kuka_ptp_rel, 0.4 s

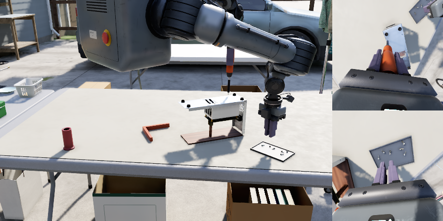R joints 67 32 -89 76 -72 -17 -48, 524 -201 79, 4 1 -100, -2 -100 -1, 11. L joints 119 5 -130 84 -56 33 -61, 543 51 326, 0 0 -100, -76 -65 0, 35. Torso joints 484. Base. Camera -522 -924 642, 55 75 -36, 80 -60 -2

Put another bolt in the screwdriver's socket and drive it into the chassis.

R: PTP_REL {A1 -1.78, A2 -8.11, A3 -0.43, A4 -20.21, A5 -1.24, A6 8.08, A7 -1.35}
L: GRIP(24.6)
